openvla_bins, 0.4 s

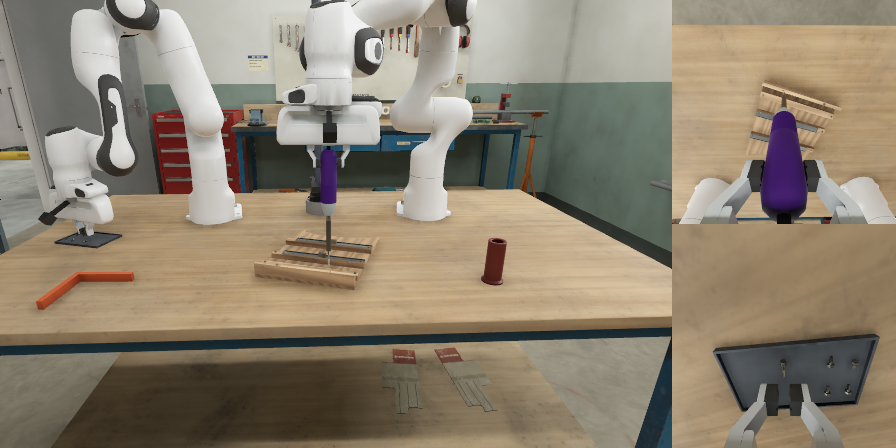R -717 18 1124, 1 94 35, -94 -11 33, 9. L -15 -126 790, -1 94 33, -100 1 -4, 33. Camera 1186, 0 -94 -33

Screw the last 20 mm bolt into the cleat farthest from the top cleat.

128 131 129 128 125 127 31 129 129 129 128 128 128 0
